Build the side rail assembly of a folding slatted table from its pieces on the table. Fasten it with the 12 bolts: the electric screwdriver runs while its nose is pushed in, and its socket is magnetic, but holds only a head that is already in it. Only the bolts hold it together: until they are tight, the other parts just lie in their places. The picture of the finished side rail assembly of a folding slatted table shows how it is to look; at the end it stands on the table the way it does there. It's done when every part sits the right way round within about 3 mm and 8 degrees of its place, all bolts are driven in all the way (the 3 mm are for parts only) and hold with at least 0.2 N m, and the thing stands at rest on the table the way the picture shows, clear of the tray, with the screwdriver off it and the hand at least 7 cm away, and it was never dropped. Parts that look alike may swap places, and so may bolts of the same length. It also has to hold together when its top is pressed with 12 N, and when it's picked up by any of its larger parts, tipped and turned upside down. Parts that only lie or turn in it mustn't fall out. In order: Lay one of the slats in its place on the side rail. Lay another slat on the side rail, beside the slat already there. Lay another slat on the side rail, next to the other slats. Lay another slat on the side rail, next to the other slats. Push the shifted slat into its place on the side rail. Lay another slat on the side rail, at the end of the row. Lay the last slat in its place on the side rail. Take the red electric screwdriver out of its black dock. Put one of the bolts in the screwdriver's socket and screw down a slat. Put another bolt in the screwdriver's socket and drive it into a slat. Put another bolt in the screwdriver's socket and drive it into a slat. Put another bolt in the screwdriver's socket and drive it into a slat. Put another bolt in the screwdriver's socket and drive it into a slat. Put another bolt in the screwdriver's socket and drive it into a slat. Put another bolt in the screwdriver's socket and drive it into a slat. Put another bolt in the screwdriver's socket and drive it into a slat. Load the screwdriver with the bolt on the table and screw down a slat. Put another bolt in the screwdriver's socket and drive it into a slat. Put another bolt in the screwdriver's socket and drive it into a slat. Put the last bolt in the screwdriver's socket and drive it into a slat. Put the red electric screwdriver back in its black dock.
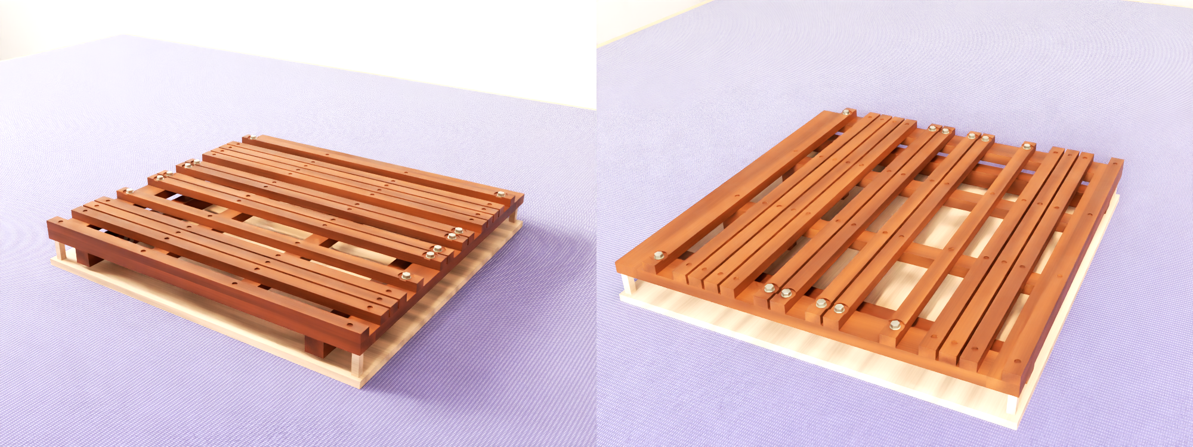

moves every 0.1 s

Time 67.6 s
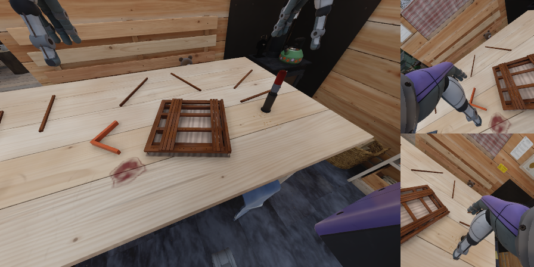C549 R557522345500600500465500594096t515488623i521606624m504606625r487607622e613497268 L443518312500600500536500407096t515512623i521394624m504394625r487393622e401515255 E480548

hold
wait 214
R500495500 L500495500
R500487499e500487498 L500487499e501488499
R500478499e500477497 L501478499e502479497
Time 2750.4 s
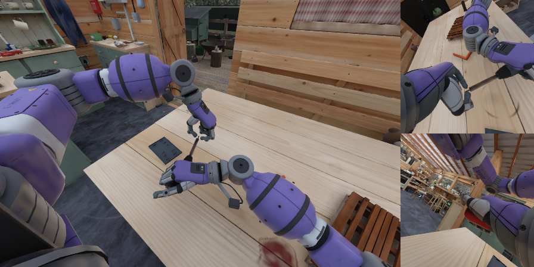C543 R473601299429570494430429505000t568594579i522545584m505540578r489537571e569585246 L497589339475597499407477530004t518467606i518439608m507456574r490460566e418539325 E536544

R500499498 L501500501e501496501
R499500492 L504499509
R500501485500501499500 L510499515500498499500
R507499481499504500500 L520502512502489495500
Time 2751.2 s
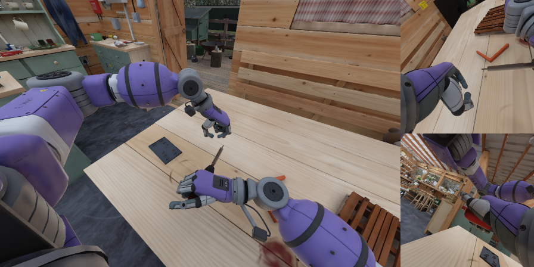C543 R489596291425566508437426522000t568594579i522545584m505540578r489537571e583586229 L514593343492600499401492489004t518467606i518439608m507456574r490460566e421540327 E536544

R555484497496518507500 L525506494502481490500
R554486497496517508500e517500448 L513503496501490494500
R553487497496516509500
R553488497496516510500
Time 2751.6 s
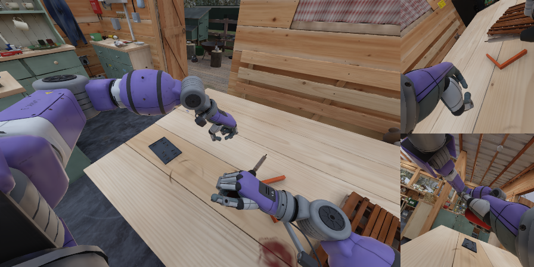C543 R512590290421557523455421540000t568594579i522545584m505540578r489537571e591585208 L519594341499600500403499476004t518467606i518439608m507456574r490460566e422542327 E536544

R554488497496516510500
R552488496496515511500
R552487496495515512500
R550488497495513513500
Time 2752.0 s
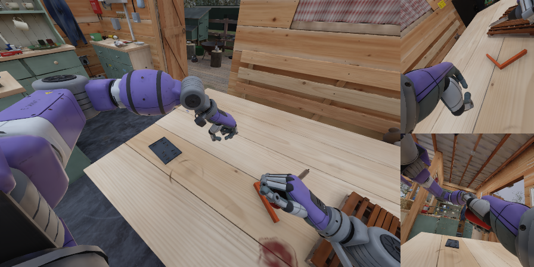C543 R534584289419546538479418554000t568594579i522545584m505540578r489537571e593582190 L519594341500600500403500477004t518467606i518439608m507456574r490460566e422542327 E536544

R552488498495513514500
R554487499495513515500
R553486498496512515500
R552487497496511516500
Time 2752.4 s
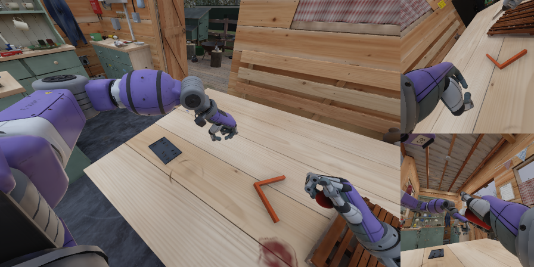C543 R556578288419530550507421560000t568594579i522545584m505540578r489537570e593580180 L519594341500600500403500477004t518467606i518439608m507456574r490460566e422542327 E536544

R553488497495510517500
R552487498495509517500
R554486499495509517500
R555486499495508518500
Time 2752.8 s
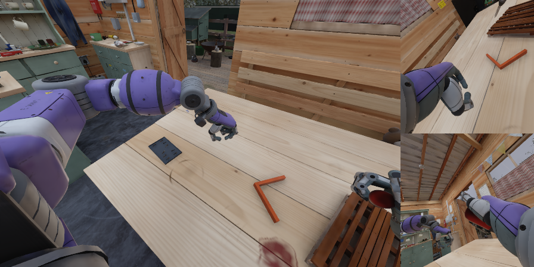C543 R579572288420514559534430563000t568594579i522545584m505540578r489537570e593577175 L519594341500600500403500477004t518467606i518439608m507456574r490460566e422542327 E536544

R555487498495507519500
R553487498496506519500
R553487499496505519500e504495503
R551488498496504519500
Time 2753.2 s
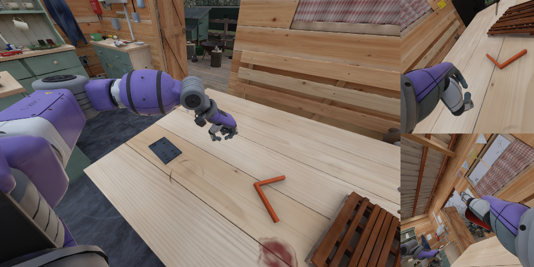C543 R601566287424496565557447564000t568594579i522545584m505540578r489537570e595574175 L519594341500600501403500477004t518467606i518439608m507456574r490460566e422542327 E536544

R552489497496503520500
R553489498496502519500
R554487500496501520500
R554486500496500520500
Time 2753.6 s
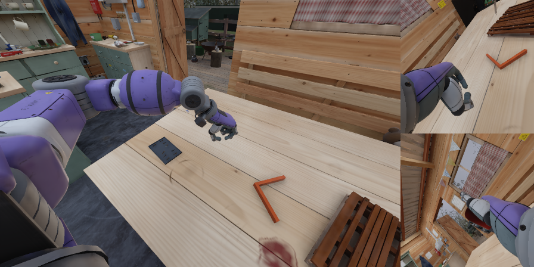C543 R624560286429477567570470565000t568594579i522545584m505540578r489537570e599570179 L519594341499600501403500477004t518467606i518439608m507456574r490460566e422542327 E536544

R552488499496500519500
R544498499497499516500
R532509500498499513500
R517518501
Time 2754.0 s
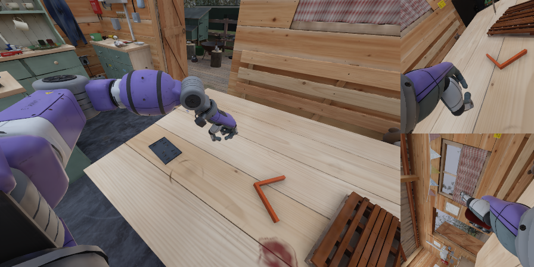C543 R641561285434464566574488567000t568594579i522545584m505540577r489537570e602568188 L519594341499600501403500477004t518467606i518439608m507456574r490460566e422542327 E536544

R504522501
R499521501
R499517500499500500500
R500509500
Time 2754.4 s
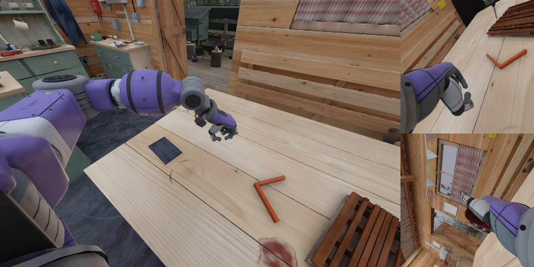C543 R642569286435464567574489566000t568594579i522545584m505540577r489537570e601572192 L519594341499600500403500477004t518467606i518439608m507456574r490460566e422542327 E536544

hold
hold
hold
hold
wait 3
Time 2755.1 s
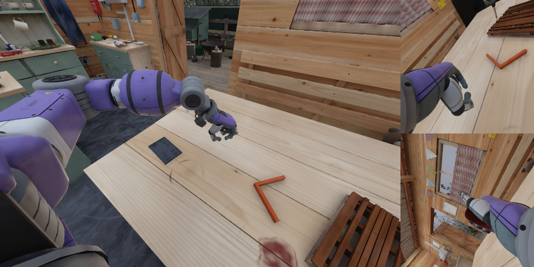C543 R641569286435464567574489567000t568594579i522545584m505540577r489537570e601572192 L519594341499600500403500477004t518467606i518439608m507456574r490460566e422542327 E536544

hold
E487500
E462498
E428496
E395493
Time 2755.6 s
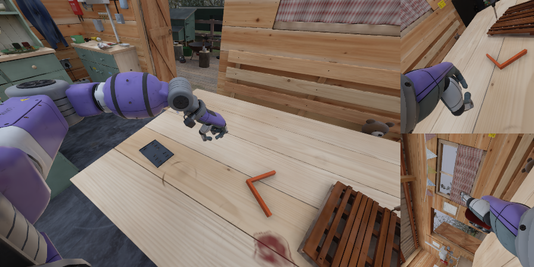C543 R642566301429464560567489573000t568594579i522545584m505540577r489537570e611568203 L515591344499600500405500467004t518467606i518439608m507456574r490460566e419539320 E529543

E368492
E352491
E348491
E355491
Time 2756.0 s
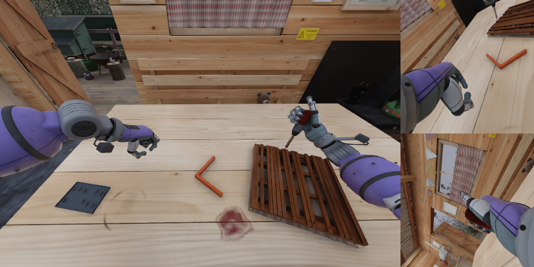C542 R583569353408464515520489597000t568594579i522545584m505540577r489537570e606571253 L452594325499600500436500423004t518467606i518439608m507456574r490460566e382542255 E495541

E373492
E399493
E434496
hold
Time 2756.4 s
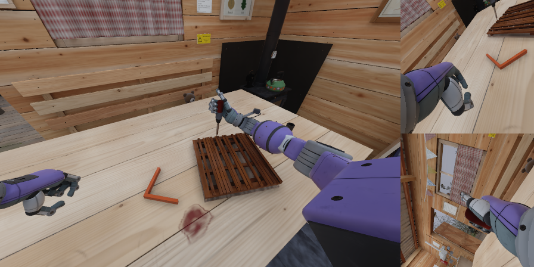C539 R509568381413464466468489594000t568594579i522545584m505540577r489537570e579571307 L410593291499600500483500401004t518467606i518439608m507456574r490460566e385542196 E468539

hold
hold
hold
hold
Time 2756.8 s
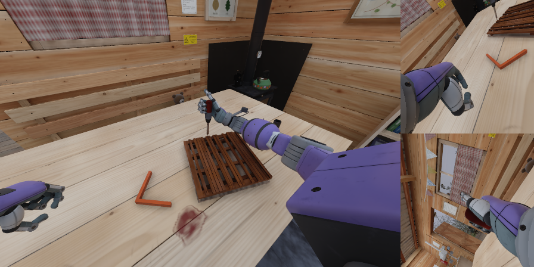C539 R498565380416464460461489591000t568594579i522545584m505540577r489537570e574568311 L406590282499600500491500400004t518467606i518439608m507456574r490460566e388538185 E465539

hold
hold
hold
hold
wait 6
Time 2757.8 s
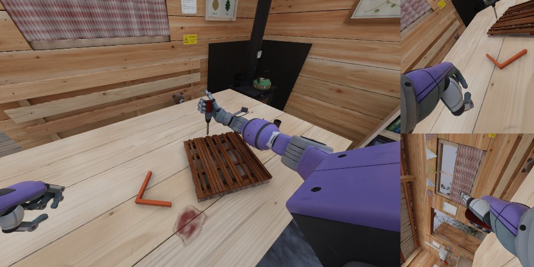C539 R498565380416464460461489591000t568594579i522545584m505540577r489537570e573568311 L406590282499600500491500400004t518467606i518439608m507456574r490460566e388538185 E465539

hold
hold
hold
hold
hold
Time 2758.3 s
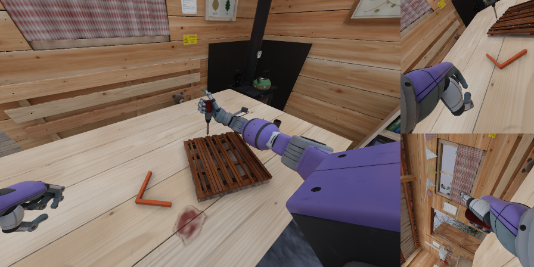C539 R498565380416464460461489591000t568594579i522545584m505540577r489537570e573568311 L406590282499600500491500400004t518467606i518439608m507456574r490460566e388538185 E465539

hold
hold
hold
hold
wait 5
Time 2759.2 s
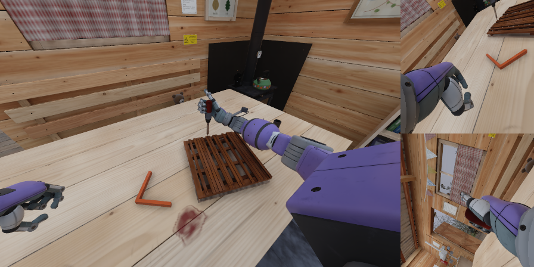C539 R498565380416464460461489591000t568594579i522545584m505540577r489537570e573568311 L406590282499600500491500400004t518467606i518439608m507456574r490460566e388538185 E465539

hold
hold
hold
hold
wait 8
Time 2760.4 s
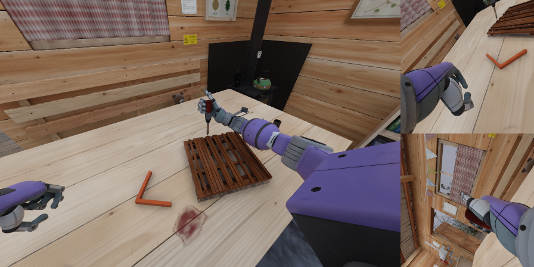C539 R498565380416464460461489591000t568594579i522545584m505540577r489537570e573568311 L406590282499600500491500400004t518467606i518439608m507456574r490460566e388538185 E465539

hold
hold
hold
hold
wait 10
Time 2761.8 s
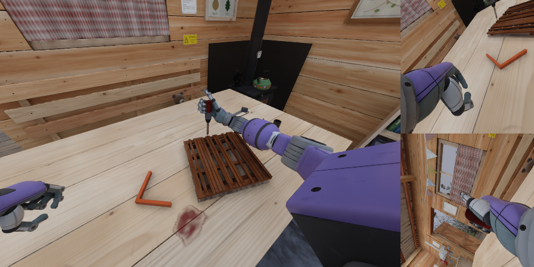C539 R498565380416464460461489591000t568594579i522545584m505540577r489537570e573568311 L406590282499600500491500400004t518467606i518439608m507456574r490460566e388538185 E465539

hold
hold
hold
hold
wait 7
